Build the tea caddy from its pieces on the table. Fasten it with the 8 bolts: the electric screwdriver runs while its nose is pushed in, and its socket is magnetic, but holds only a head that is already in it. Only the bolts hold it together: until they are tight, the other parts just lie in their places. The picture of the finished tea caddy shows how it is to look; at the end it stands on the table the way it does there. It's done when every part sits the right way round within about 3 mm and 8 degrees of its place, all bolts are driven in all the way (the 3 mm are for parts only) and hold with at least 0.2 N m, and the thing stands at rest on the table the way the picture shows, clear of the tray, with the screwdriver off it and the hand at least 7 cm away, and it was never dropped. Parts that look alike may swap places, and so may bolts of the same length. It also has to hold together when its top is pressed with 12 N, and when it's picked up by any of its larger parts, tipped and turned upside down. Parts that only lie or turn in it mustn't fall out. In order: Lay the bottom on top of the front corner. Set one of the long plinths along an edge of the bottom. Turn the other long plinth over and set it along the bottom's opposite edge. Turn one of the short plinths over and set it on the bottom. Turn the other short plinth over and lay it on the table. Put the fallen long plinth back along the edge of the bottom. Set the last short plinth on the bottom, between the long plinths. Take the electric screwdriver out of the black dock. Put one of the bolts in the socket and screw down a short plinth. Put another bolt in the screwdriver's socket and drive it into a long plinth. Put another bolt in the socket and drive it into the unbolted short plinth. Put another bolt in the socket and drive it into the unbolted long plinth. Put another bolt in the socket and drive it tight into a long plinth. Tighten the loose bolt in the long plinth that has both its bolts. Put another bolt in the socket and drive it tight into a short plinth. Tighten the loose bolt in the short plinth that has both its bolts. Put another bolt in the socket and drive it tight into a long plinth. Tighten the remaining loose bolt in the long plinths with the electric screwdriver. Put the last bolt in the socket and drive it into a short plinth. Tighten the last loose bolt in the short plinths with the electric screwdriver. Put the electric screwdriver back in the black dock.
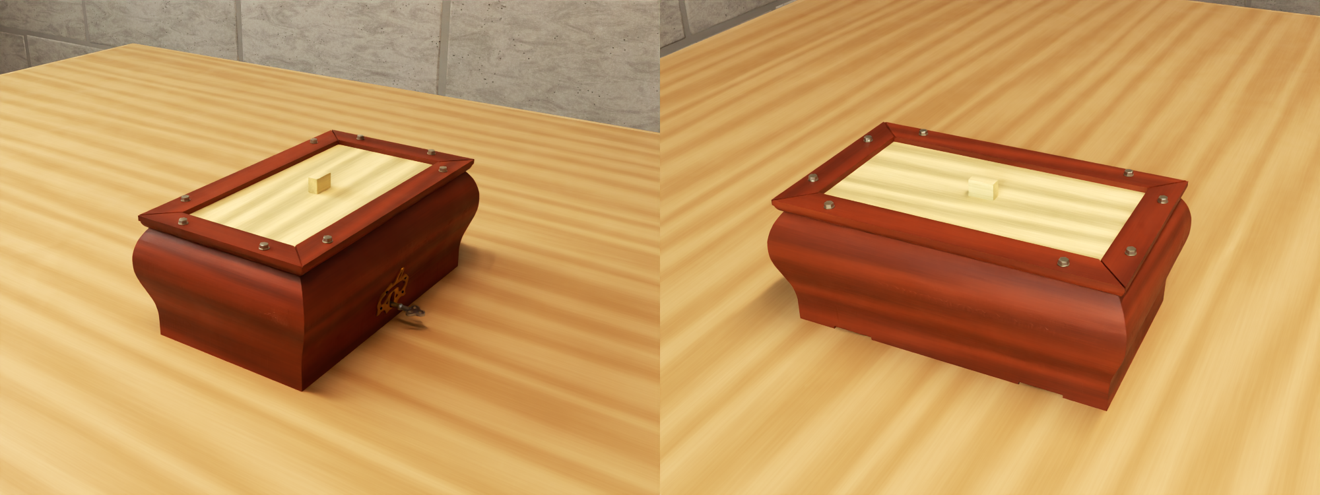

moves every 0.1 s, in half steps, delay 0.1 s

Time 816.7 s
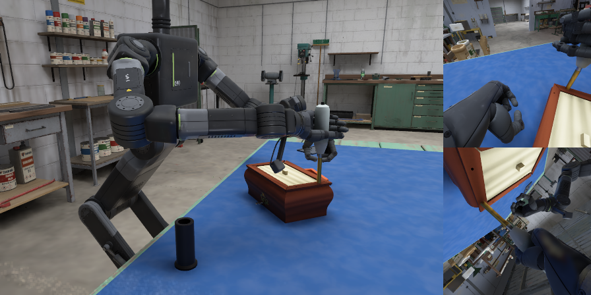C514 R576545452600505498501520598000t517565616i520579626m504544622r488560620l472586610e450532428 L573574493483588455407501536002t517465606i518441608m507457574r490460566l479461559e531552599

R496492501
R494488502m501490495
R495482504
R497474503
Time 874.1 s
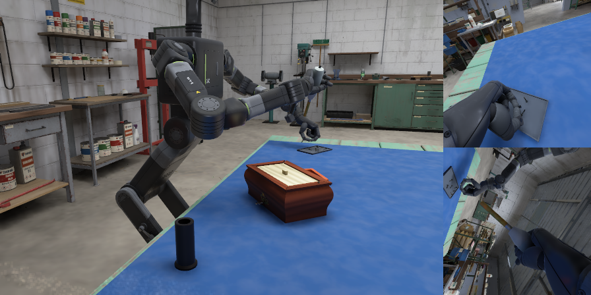C514 R595522547596503529473470592000t518565616i520579626m504543622r488560620l472586610e489538474 L604589636495593463401500513000t518459605i519446607m507455563r489457556l478458551e524529710

R504502509 L475462445467486502500
R508508521 L471466447467486502500
R512516538499500503500 L471472447466488500500
R517522556 L473476446466488500500
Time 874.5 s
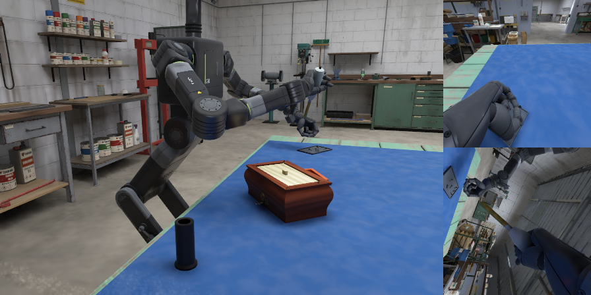C514 R597523550596504529473470592000t518565616i521578626m504543622r488560620l472586610e492539476 L599581625499581441400501503000t518459605i519446607m507455563r489457556l478458551e518536709

R520528563499498503500 L474478444466486500500
R521532565 L473480442467486498500
R519532566 L471482442467486498500
R518530564501500504500 L471484442466488496500
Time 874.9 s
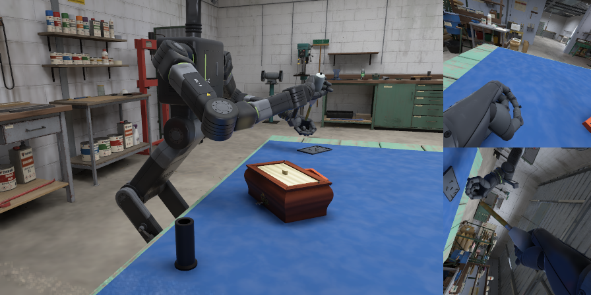C514 R601530563595505530473471592000t518565616i521579626m504543622r488560620l472586610e500542484 L594577614506565424400501493000t518459605i519446607m507455563r489457556l478458551e508551701

R518528559 L472488444466488496500t502485490
R517524551499498503500 L474490444466488496500
R510516537499498503500 L475490445468488495500
R503508518 L478486448474490495500
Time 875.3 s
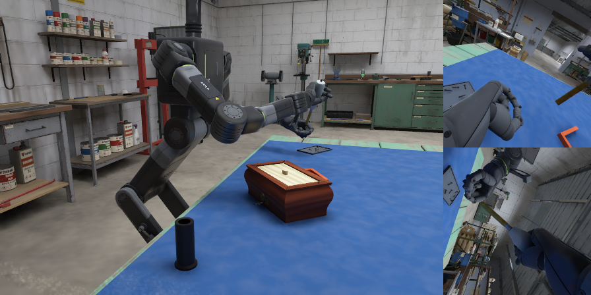C514 R605536575595506530472470591000t518565616i521579626m504543622r488560620l472586610e505545492 L589574604515545412401501484000t518459605i519446607m507455563r489457556l478458551e496564688

R500502506 L484480457481492496500
L492474469
L499476481496498500500
Rt503523484 L502482489
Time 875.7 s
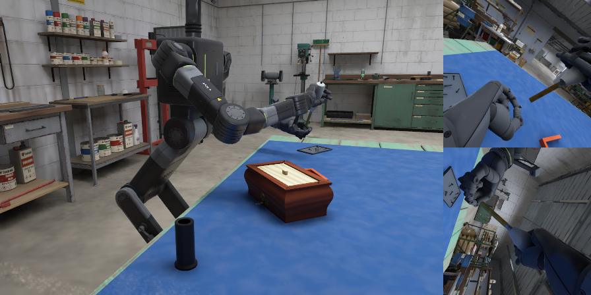C514 R606537577595506530473470591000t518565616i521579626m504543622r488560620l472586610e505545493 L586570596520535408402501479000t518459605i519446607m507455563r489457556l478458551e491569679

hold
hold
hold
hold
hold
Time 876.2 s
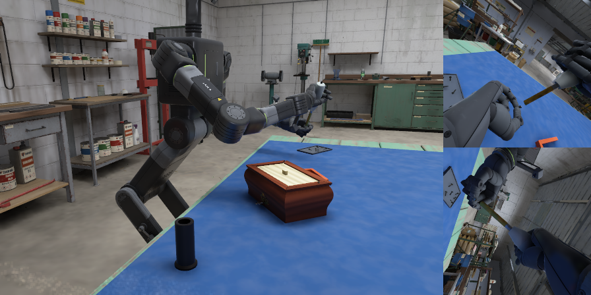C514 R606537577595506531473470591000t518565616i521579626m504543622r488560620l472586610e505545493 L587569595520534408402501479000t518459605i519446607m507455563r489457556l478458551e491570678

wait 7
Rt502523484
hold
Li504516488
hold
hold
hold
Ri499496500
Rm501491495
Ri500496500
hold
Rm501492496
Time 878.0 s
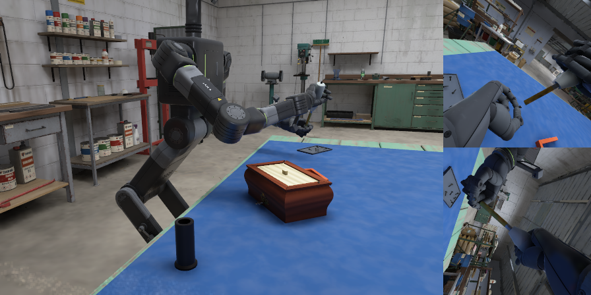C514 R606537577595506531473470591000t518565616i521579626m504543622r488560620l472586610e505545493 L587569595520534408402501479000t518459605i519446607m507455563r489457556l478458551e491570678

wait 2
Lt502485491
Rm501491495
hold
Rm501491496
Rm501492496
hold
Rm501491495
hold
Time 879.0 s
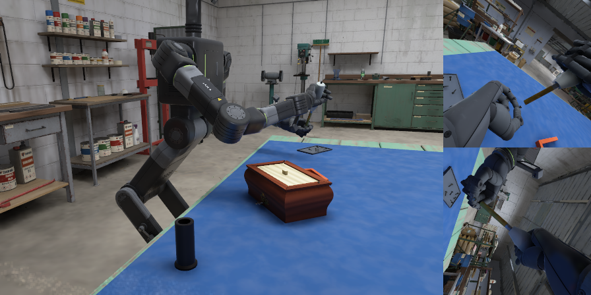C514 R606537577595506531473470591000t518565616i521579626m504543622r488560620l472586610e505545493 L587569595520534408402501479000t518459605i519446607m507455563r489457556l478458551e491570678

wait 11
L498494501
L498488505
L498486505
L498488501
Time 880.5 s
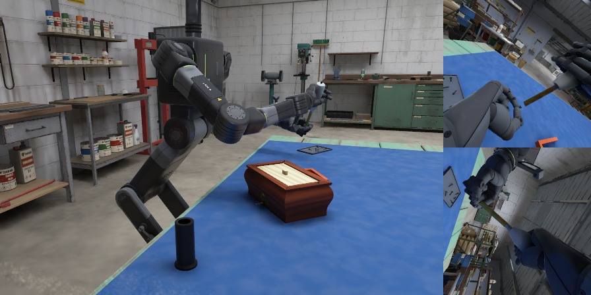C514 R606537577595506531473470591000t518565616i521579626m504543622r488560620l472586610e505545493 L587568596520534408402501479000t518459605i519446607m507455563r489457556l478458551e491569679

L499490496
L500492494
L500492496
L499492496
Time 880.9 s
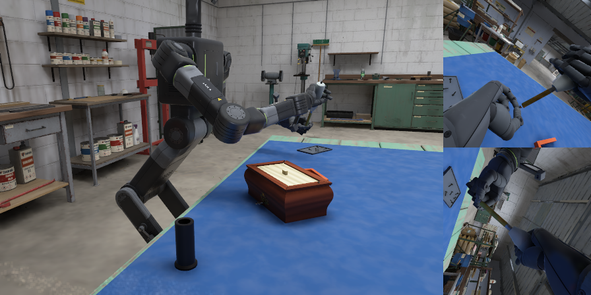C514 R606537577595506531473470591000t518565616i521579626m504543622r488560620l472586610e505545493 L587566595520534408402501479000t518459605i519446607m507455563r489457556l478458551e491570678

L499494496
L499496496
hold
L499496498
hold
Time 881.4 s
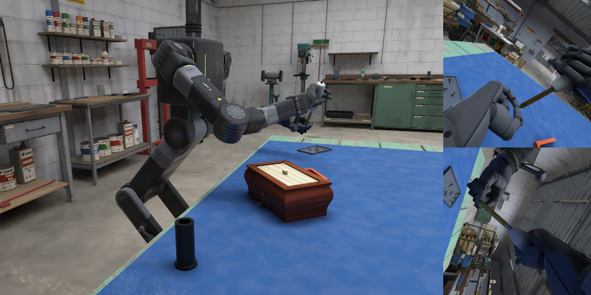C514 R606536577595506531472470591000t518565616i521579626m504543622r488560620l472586610e506545493 L587566595520534408402501479000t518459605i519446607m507455563r489457556l478458551e491570678

L500496496
L502498495
L502500495
hold
L497498497
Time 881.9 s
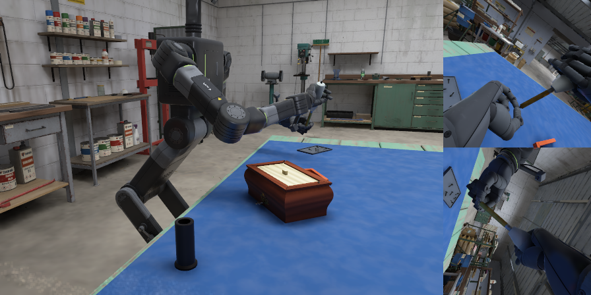C514 R606537577595506531472470591000t518565616i521579626m504543622r488560620l472586610e506545493 L587566595520534408402501479000t518459605i519446607m507455563r489457556l478458551e492570677

L496496500
L496496500
L496496501
L498496501
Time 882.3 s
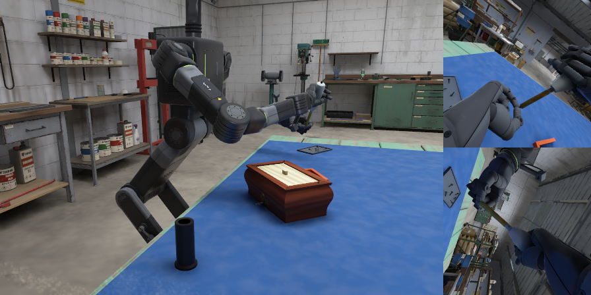C514 R606536577595506531472470591000t518565616i521579626m504543622r488560620l472586610e506545493 L587566595520534408402501479000t518459605i519446607m507455563r489457556l478458551e491570677

L500496500
L502496499
L502498499i504516487
L501500497
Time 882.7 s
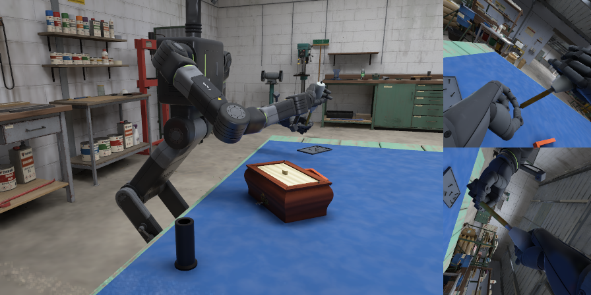C514 R606536577595506531472470591000t518565616i521579626m504543622r488560620l472586610e506545493 L587565595520534408402501479000t518459605i519446607m507455563r489457556l478458551e492570677

L500500496
L500498496
L497498497
L494498496
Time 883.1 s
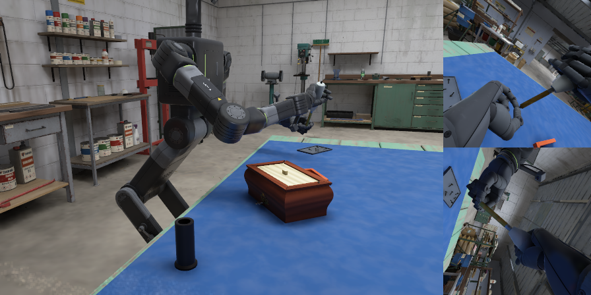C514 R606536577595506531473470591000t518565616i521579626m504543622r488560620l472586610e506545493 L587566595520534408402501479000t518459605i519446607m507455563r489457556l478458551e492570677

L492498497
L494498496
hold
hold
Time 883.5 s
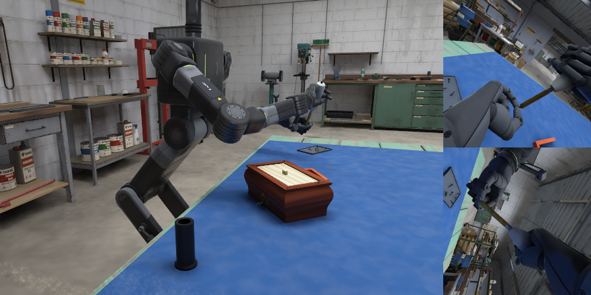C514 R606537577595506531472470591000t518565616i521579626m504543622r488560620l472586610e506545493 L586566594520534408402501479000t518459605i519446607m507455563r489457556l478458551e491570677

hold
hold
hold
Le472518451
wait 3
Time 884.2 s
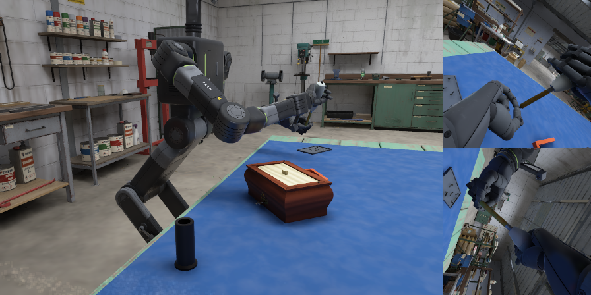C514 R606536577595506531472470591000t518565616i521579626m504543622r488560620l472586610e505545493 L586566594520534408402501479000t518459605i519446607m507455563r489457556l478458551e488573671

hold
hold
hold
hold
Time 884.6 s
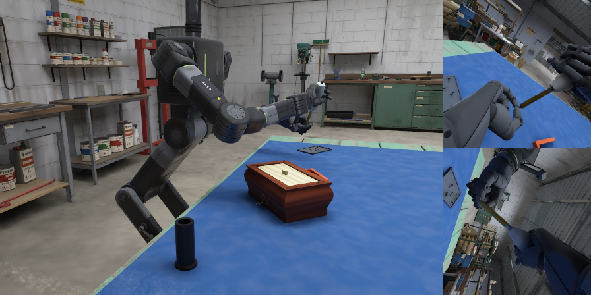C514 R606536577595506531472470591000t518565616i521579626m504543622r488560620l472586610e505545493 L586566594520534408402501479000t518459606i519446607m507455563r489457556l478458551e488573671

hold
hold
Lt502486491
hold
hold
Rm501491495
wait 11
Lt502486492
hold
hold
hold
hold
hold
hold
hold
hold
hold
hold
L499496498
L500494500
L502492499
L502492499
L501490497
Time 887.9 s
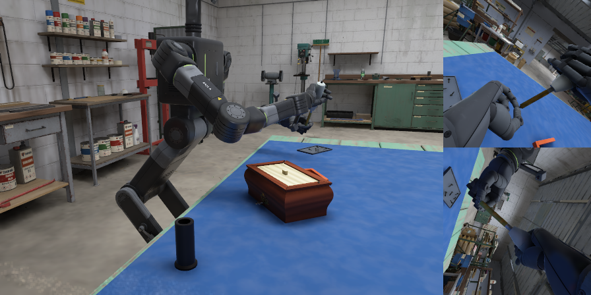C514 R606536577595507531472470591000t518565616i521579626m504543622r488560620l472586610e506545493 L587565595520534408402500479000t518459606i519446607m507455563r489457556l478458551e488573671

L500490496
L500488494
L501486491
L501484491
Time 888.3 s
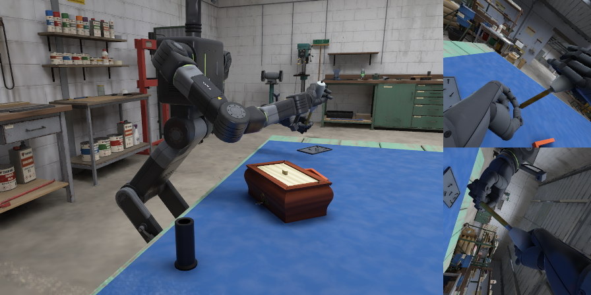C514 R606536576595507531472470591000t518565616i521579626m504543622r488560620l472586610e506544492 L587564594520534408402500479000t517459605i519446607m507455563r489457556l478458551e488573670

L501484491i504516486
hold
hold
Rt503523484m501492496
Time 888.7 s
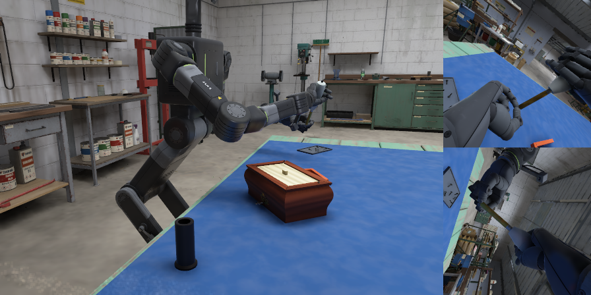C514 R606536576595507531472470591000t517565616i521579626m504543622r488560620l472586610e506544492 L587564593520534408402500479000t517459605i519446607m507455563r489457556l478458551e489573669

hold
Li504516487
hold
hold
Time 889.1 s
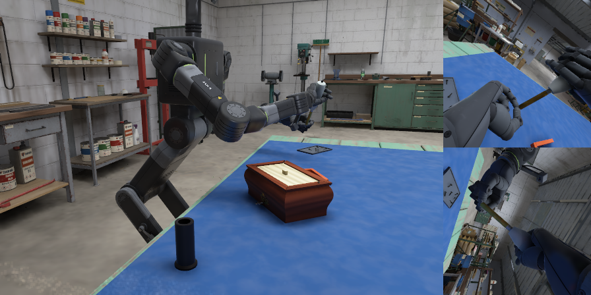C514 R606536576595507531472470591000t517565616i521579626m504543622r488560620l472586610e506544492 L587564594520534408402500479000t517459605i519447607m507455563r489457556l478458551e489573669

hold
hold
hold
hold
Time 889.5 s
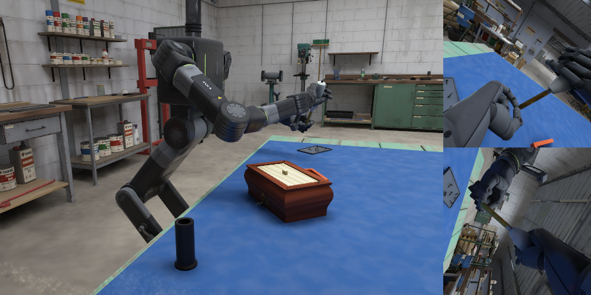C514 R606536576595507531472470591000t517565616i521579626m504543622r488560620l472586610e506544492 L587563594520534408402500479000t517459606i519447607m507455563r489457556l478458551e489573669

hold
Lt503489494i503513489
L499496498t502494497i502510492
L498498501t502496499i502508494
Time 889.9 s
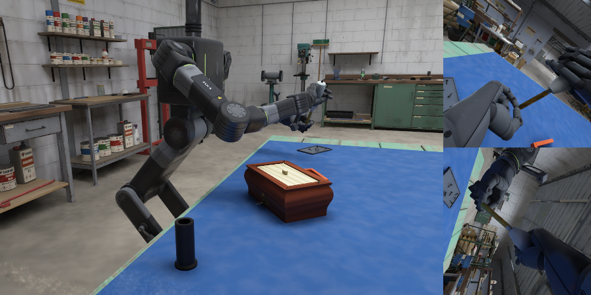C514 R606536576595507531472470591000t517565616i521579626m504543622r488560620l472586610e506544492 L587564594520534408402500479000t518459606i520447607m507455563r489457556l478458551e489573669

L496502501t501498499i501506495
L498502501t500496497i499502500
L498502501t500497498i499501501
L501502502m500500501l500500501
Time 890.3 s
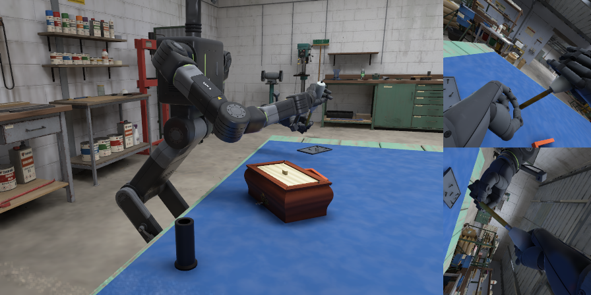C514 R606536577595507531472470591000t518565616i521579626m504543622r488560620l472586610e506545493 L587565594520534408402501479000t518459605i519448606m507455563r489457556l478458551e488573670

L499506503t500498499m500500502r500500501
L499508503i500500501r500501502l501501502
L498510505t500499500m500500503r500501503l501501502
L498510507l501501502
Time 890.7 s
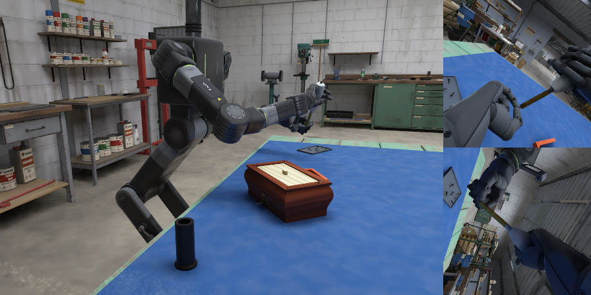C514 R606537577595506531472470591000t518565616i521579626m504543622r488560620l472586610e505545493 L587566595520534408402501479000t517459606i519448607m507456565r490458558l479459553e488572672

L498514507m500501503r500500502l500501502
L497516508
L497516508r500501501
Rm501491495 L498512505r500501501l501500501
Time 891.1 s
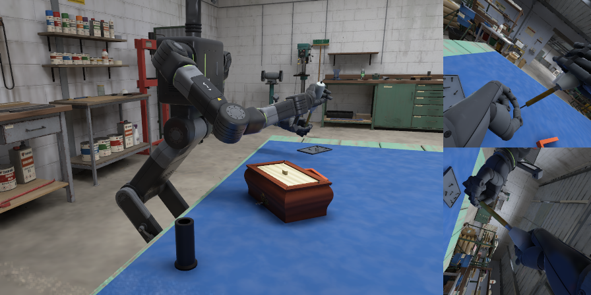C514 R606537577595506531472470591000t518565616i521579626m504543622r488560620l472586610e505545493 L587569597520534408402501479000t517459606i519448607m507457568r490458560l478460554e487571674

L498508501m499500501
Rt503523484 L499498498r500500501
Rm501492496 Lm500500501
hold
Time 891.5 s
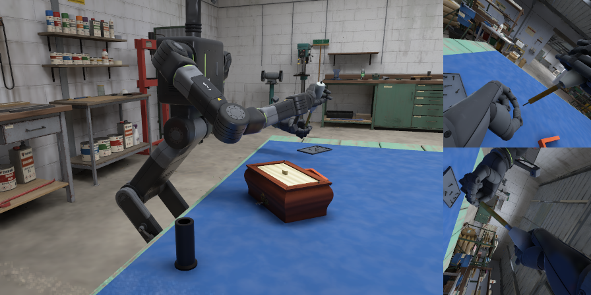C514 R606536577595506531473470591000t518565616i521579626m505543622r488560620l472586610e505545493 L587570597520534408402501479000t517459606i519448607m506457569r490459561l479460555e487571675

hold
hold
Rm501491495
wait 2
Rm501492496
L498498501
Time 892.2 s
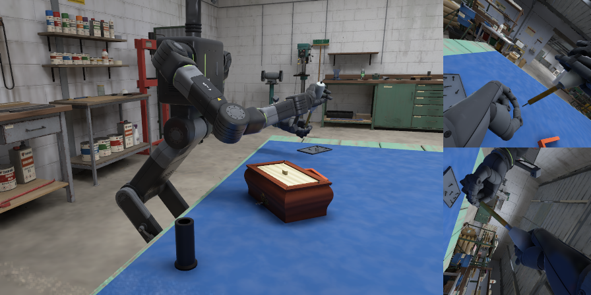C514 R606537577595506531473470591000t518565616i521579626m505543622r488560620l472586610e505545493 L587570597520534408402501479000t517459606i519448607m507457569r490459561l479460555e487571674

L496496501
hold
Rm501491495 L497498499l500500501
hold
